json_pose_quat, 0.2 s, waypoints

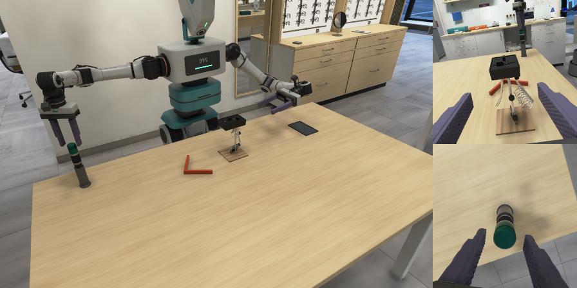R 217 -683 219, 0 0 -100, -57 -82 1, 56. L 427 185 209, -7 -98 -17, -100 7 0, 97. Base. Camera 1342 -708 784, -71 46 -53, 56 83 -3
{"right": {"position": [0.217, -0.683, 0.219], "rotation": [0.003, 0.955, -0.296, -0.001], "gripper": 0.056}, "left": {"position": [0.427, 0.185, 0.209], "rotation": [0.470, 0.522, -0.561, 0.438], "gripper": 0.097}, "base": [0.000, 0.000, 0.000]}

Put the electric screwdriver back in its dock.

{"right": {"position": [0.218, -0.683, 0.243], "rotation": [0.003, 0.955, -0.296, -0.004]}, "left": {"position": [0.426, 0.185, 0.209], "rotation": [0.471, 0.521, -0.561, 0.439]}}
